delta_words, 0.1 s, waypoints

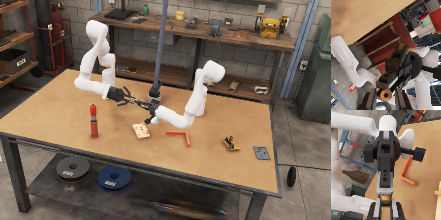R -131 908 1576, 96 25 -12, -27 86 -42, 11. L -88 910 1555, -84 -2 55, -46 -50 -73, 26. Camera 1125, 4 52 85, 100 -8 0

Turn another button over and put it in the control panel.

R left 1 tipaway 0 close 7 L right 0 tipaway 0 close 18
